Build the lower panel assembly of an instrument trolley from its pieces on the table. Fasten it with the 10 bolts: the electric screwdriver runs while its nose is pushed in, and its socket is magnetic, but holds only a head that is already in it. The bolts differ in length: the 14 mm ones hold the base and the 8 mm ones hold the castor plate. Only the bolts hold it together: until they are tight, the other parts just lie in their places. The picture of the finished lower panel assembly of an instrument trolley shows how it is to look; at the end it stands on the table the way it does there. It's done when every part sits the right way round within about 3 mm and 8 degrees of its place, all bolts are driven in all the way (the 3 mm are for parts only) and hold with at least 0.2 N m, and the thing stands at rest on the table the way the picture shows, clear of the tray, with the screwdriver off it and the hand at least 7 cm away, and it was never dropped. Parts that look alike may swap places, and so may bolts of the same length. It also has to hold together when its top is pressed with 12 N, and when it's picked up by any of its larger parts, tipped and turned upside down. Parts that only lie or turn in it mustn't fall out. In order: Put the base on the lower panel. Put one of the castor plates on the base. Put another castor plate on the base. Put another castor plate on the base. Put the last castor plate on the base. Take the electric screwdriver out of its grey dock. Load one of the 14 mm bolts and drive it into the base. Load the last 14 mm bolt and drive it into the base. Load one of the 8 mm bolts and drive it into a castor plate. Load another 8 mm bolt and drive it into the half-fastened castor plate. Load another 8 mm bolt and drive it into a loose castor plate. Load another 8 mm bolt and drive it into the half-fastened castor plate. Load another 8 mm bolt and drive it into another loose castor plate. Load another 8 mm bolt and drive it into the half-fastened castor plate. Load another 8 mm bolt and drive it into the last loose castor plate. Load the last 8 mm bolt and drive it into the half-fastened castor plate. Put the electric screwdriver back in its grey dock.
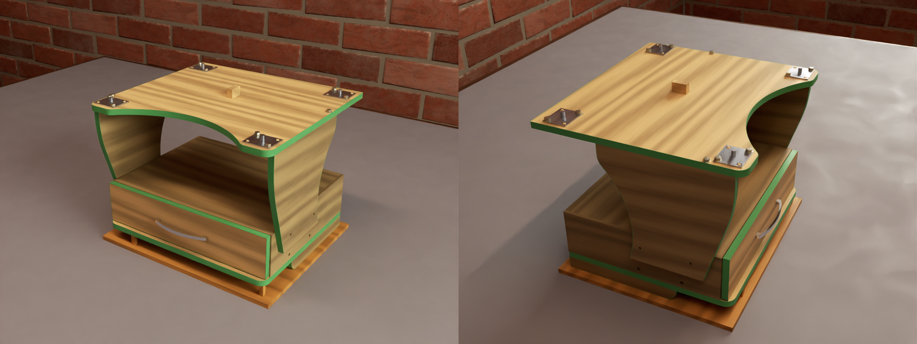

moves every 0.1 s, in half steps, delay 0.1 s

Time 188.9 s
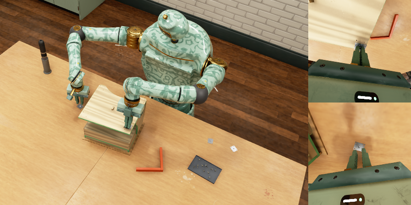C549 R420855559501600504401500513014e413788627 L488805484492596474594499466003e564765503

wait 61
L501500501
L501502501
L500508500
L500512500
L500510500
L500508500
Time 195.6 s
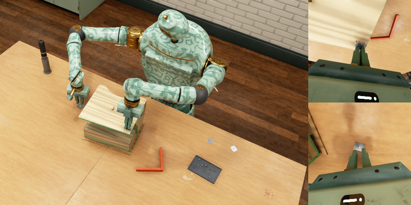C549 R420855559501600504401500513014e413788627 L488807484492596474594499466003e564766502

L501506501
L501504501
L501502501
hold
L499500501
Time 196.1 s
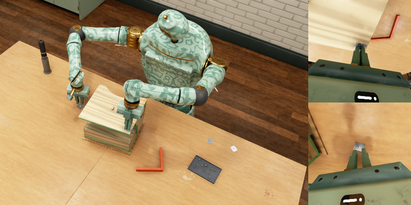C549 R420855559501600504401500513014e413788627 L488809484492596474594499466003e564767502

hold
hold
L501498501
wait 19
L501498501500500500514
L501498501500500500510
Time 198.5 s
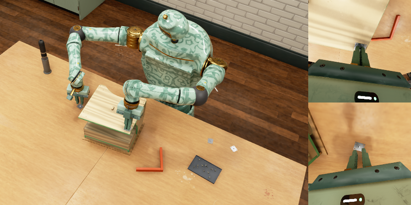C549 R420855559501600504401500513014e413788627 L488809484492596474594499466003e564767502

hold
hold
hold
L500492500
L501484501
L501474501
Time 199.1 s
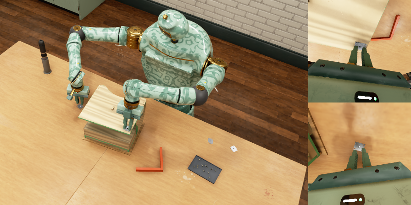C549 R420855559501600504401500513014e413788627 L488808484492596475594499466013e564767502

L506470503500496500500
L519476506504486501500
L537486509509472505500
L563498514516452509500e555512472
L584508517520436510500
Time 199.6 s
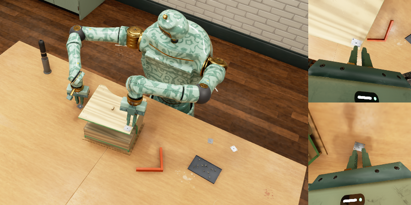C549 R420855559501600504401500513014e413788627 L493803486492597477598503480013e567763502

L600520520523422510500
L605528524526416507500
L602534525526414504500e585552472
L597540523524416500500
L600546523524416497500
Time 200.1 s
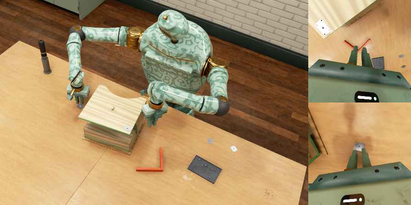C549 R420855559501600504401500513014e413788627 L518809492495600494586508551013e588773493

L602546525524416495500
L604548522524414492500
L603548520522414488500e585562510
L600546520519414485500
L597542523519414482500
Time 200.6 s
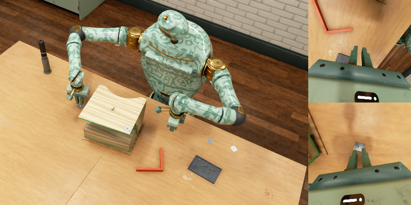C549 R420855559501600504401500513014e413788627 L544821497499599511526489596013e611788492

L602546525519416479500
L604550522519416476500
L602550522518416474500
L599548522518418471500
L600546520515418468500
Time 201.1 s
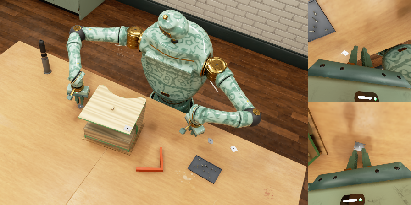C549 R420855559501600504401500513014e413788627 L569834502503596528449477583013e634799501

L602542522514420464500
L599538525514424464500
L590536525512432465500
L567534518509450473500
L542534511506470481500
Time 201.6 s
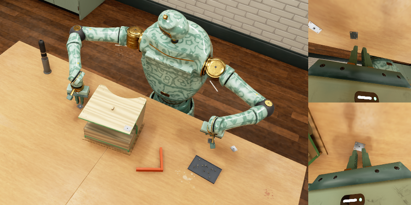C549 R420855559501600504401500513014e413788627 L594845507507590543404493529013e654798516

L519536503504486490500
L506534503
L501524501499500499500
L501512501
L500504503
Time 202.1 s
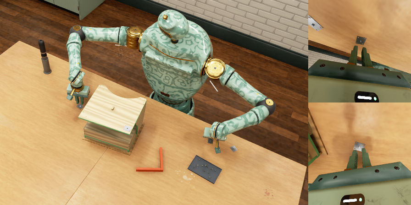C549 R420855559501600504401500513014e413788627 L598853507508589545402499519013e657799519

hold
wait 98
R501500501
R501502501
R500506503
R500508503
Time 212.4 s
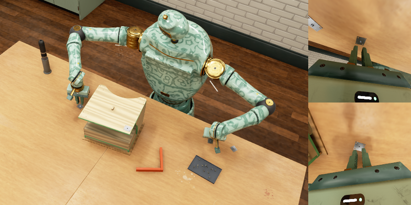C549 R420855559501600504401500513014e413788627 L598853508508589545402499520013e657799519

R500510500
R501510499
R500512500
R499510501
R500508500
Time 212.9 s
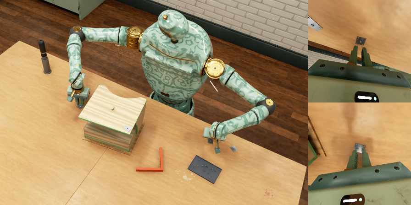C549 R420858559501600504401500513014e413789627 L598853508508589545402499520013e657799519

R503506500
R501506501
R501504501
hold
R499502501
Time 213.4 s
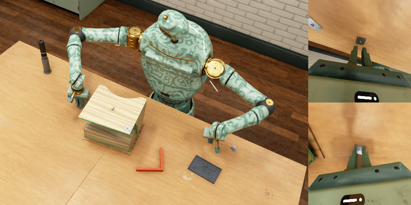C549 R420860559501600504401500513014e413790626 L598853508508589545402499520013e657799519

R499502501
R500500500
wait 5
R500500503500500500486
hold
hold
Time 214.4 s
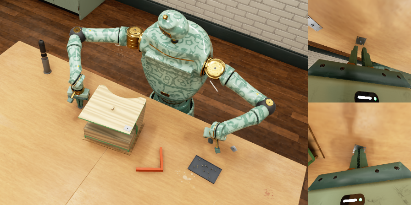C549 R420860559501600504401500513003e413790626 L598853508508589545402499520013e657799519

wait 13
R500500500
hold
hold
hold
R500498500
R500492500
R500484503
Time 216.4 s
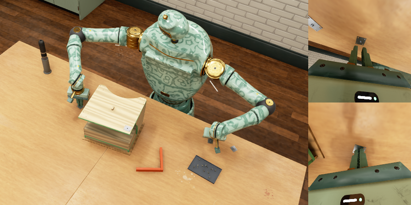C549 R420860559501600504401500513003e413790626 L598853508508589545402499520013e657799519

R500470503
R500456497
R502444491501498499500
R506434484501496499500
R509418475500492500500
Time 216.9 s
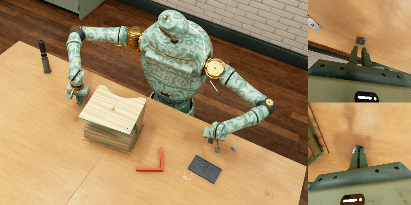C549 R420851559501600504401501513003e413787627 L598853508508589545402499520013e657799519

R510404468500490500500
R514400464500490500500
R514404461500490500500
R512402460501490501500
R515402457500490500500
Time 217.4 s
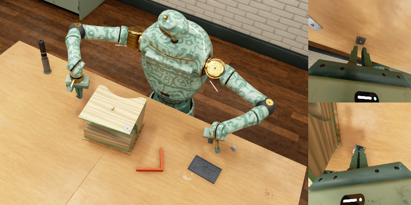C549 R423828550501600504400501505003e414777619 L598853508508589545402499520013e657799519

R517408451500490500500
R521418444500488500500
R523432429500488500500
R527450417499488501500
R529470408499488501500
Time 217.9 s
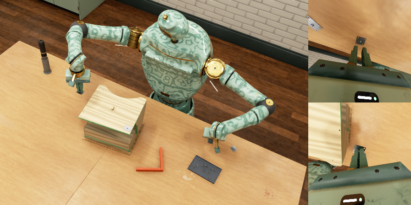C549 R427805536501600505400501494003e420764603 L598853508508589545402499520013e657799519

R528482404499488501500
R525494404499490501500
R522502412499492501500
R517512437499494501500
R509520463497496500500
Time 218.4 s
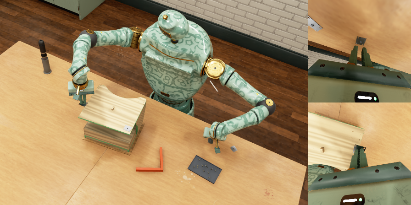C549 R434800511500600505401501485003e435760579 L598853508508589545402499520013e657799519

R503528484
R501526496
R500518500
R499508501
hold
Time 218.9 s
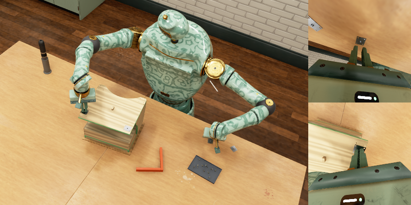C549 R436806506500600504401501483003e437763574 L598853508508589545402499520013e657799519

R501500501
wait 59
R499500501500498500500
R499502501
R499506501499498501500
R500512503499496501500
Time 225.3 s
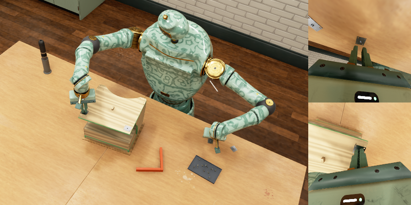C549 R436807506500600504402501482003e437763574 L598853508508589545402499520013e657799519

R500512503
R500510500500498500500
R503508500
R504506501
R501504501
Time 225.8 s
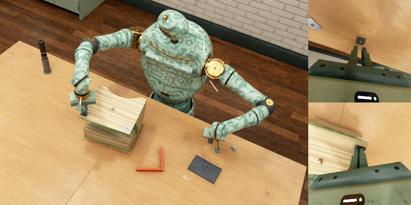C549 R436810506499600504402500480003e436765575 L598853508508589545402499520013e657799519

R499502501
hold
hold
hold
R501500501
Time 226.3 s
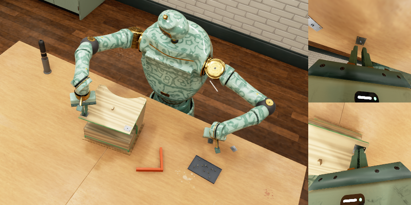C549 R436811506499600504402500480003e436765575 L598853508508589545402499520013e657799519

hold
hold
hold
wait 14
R501500501500500500515
R501500501500500500510
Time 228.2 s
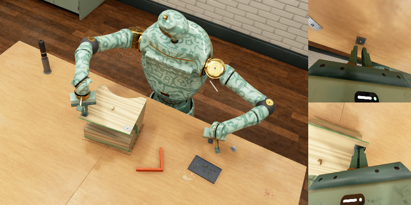C549 R436811506499600504402500480003e436765575 L598853508508589545402499520013e657799519

hold
R499498501
R499496501
R499492501
R500482503
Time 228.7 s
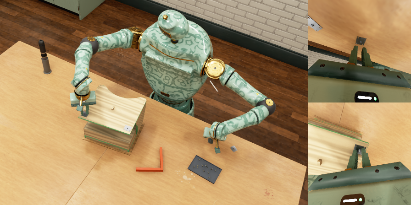C549 R436810506499600504402500480013e436765575 L598853508508589545402499520013e657799519

R500472503
R495470512497500500505
R489480530493502502500
R480490552489504501505
R473500572483506501500
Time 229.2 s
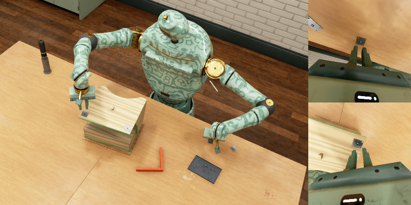C549 R434805510498600500402498481020e434763579 L598853507508589545402499520013e657799519

R468504587482506502504
R467506594480506501500
R467506594480506501504
R462506595480506501500
R460506596480506501505
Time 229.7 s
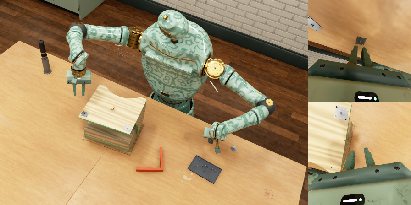C549 R425806533496598482401494487028e417769608 L598853508508589545402499519013e657799519

R458506597479506500500
R460504598480506498504
R463500598482506500500
R464500600480506501504
R465502601479506500500
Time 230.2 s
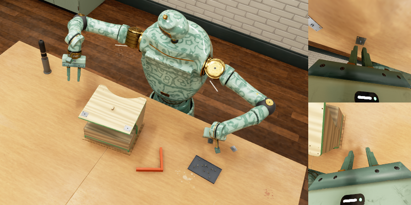C549 R415807558494593464401491494041e415779641 L598853508508589545402499519013e657799519

R465506601480506498504
R467506602480506498500
R467506599480504498505e564554599
R464504597480504498500
R461504594480506498504
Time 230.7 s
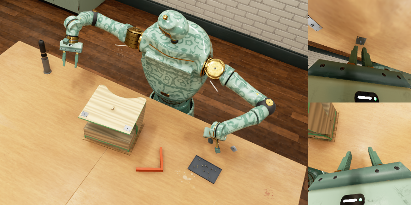C549 R406809584492584447400491500050e428792672 L598853508508589545402499520013e657799519

R461502594480506498500e567546558
R462502593482504500504 Le499496501
R463502588482504500500e554536535
R461504588480504498500
R449514589479504497500
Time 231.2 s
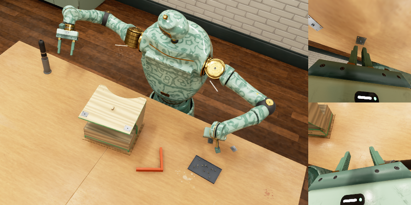C549 R396810609490573432400493506058e446803688 L598853508508589545402499519013e657799519

R438512587479504497504e523518510
R436514585479506497500 Le499494501
R434516576480506498500e497508494
R433520566480504498500
R429524557481504497500
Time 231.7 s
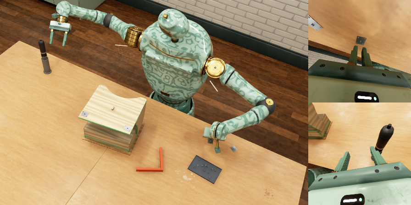C549 R380814630489558419401497511062e451808690 L598853508508589545402499519013e657798519

R426524549483504498500e459490477
R435520536486504498500
R453520517490502499500
R470518497494502500500
R485518481
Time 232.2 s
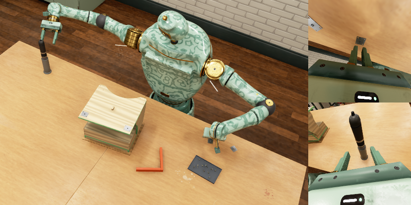C549 R364820640489547412401501513062e442806684 L598853508508589545402499520013e657799519

R492514474
R496508480
R500504492500500500500
hold
hold
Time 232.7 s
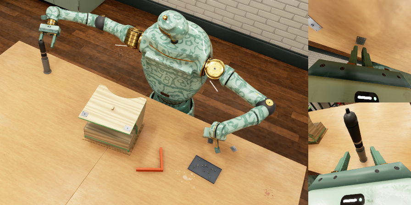C549 R363823635488547412401501514062e440807682 L598853508508589545402499520013e657799519

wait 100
L501502499
L501506499500502500500
L503510500
L503510500
L501510499
L499510499
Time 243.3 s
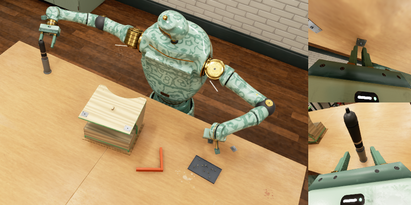C549 R363823635488547412401501514062e440807682 L598855507509589545402499520013e657800519

L500510500
L500510500
L501508501
L499506501
L500504500
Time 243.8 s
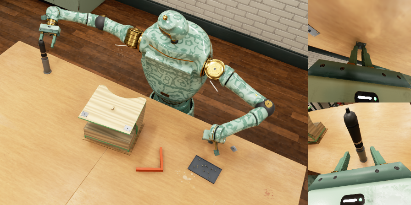C549 R363823635488547412401501514062e440807682 L598858507509589545402499520013e656801518

L500504500
hold
hold
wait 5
L500500500500500500487
hold
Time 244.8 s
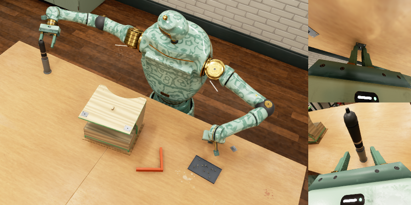C549 R363823635488547412401501514062e440807682 L598858507509589545402499520009e656801518

L499500501
hold
hold
hold
L501500501
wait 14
L500498500
L503492500
L501482499
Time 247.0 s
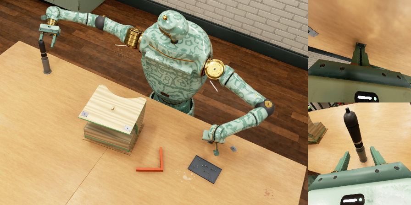C549 R363823635488547412401501514062e440807682 L598858507509589545402499520003e656801518

L500470500
L493462502500498500500
L478458507499492499500
L458456513497486500500
L437450522496482499500
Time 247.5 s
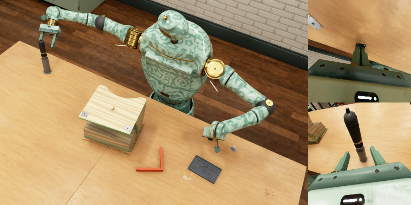C549 R363823635488547412401501514062e440807682 L596851508508589545402500518003e656800518

L422446527496478499500
L412444529494474500500
L411442527494474500500
L412438526496474499500
L412438523497474500500
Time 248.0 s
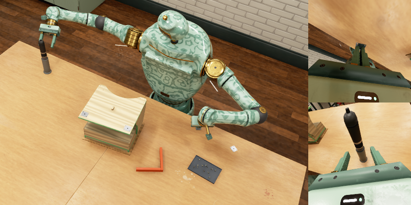C549 R363823635488547412401501514062e440807682 L576836514500592540400501497003e644805509

L411440524499472501500
L411440524499472501500
L410438522496474502500e400492461
L410434519496474502500
L412436520499474501500e401474472
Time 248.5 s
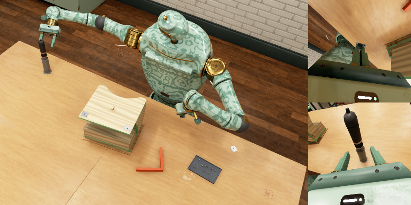C549 R363823635488547412401501514062e440807682 L553820520491593536404501473003e620808496

L415440523500474503500e408468479
L418446525500474503500
L418452528499474504500
L411458530499472504500
L402466530500472503500
